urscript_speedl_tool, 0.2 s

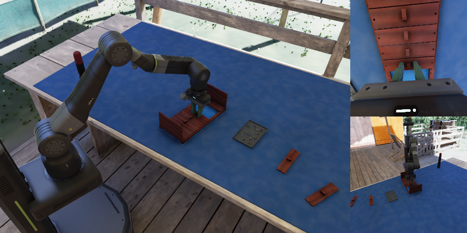R 87 931 1021, -1 100 0, -72 -1 70, 26. Base. Camera 958, -1 68 73, 100 2 0

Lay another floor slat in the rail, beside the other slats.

speedl(in_tool([-0.004, 0.002, -0.013, 0.00, 0.00, 0.00]), a=5)
rq_move(195)
set_base([0.000, 0.000, 0.00])
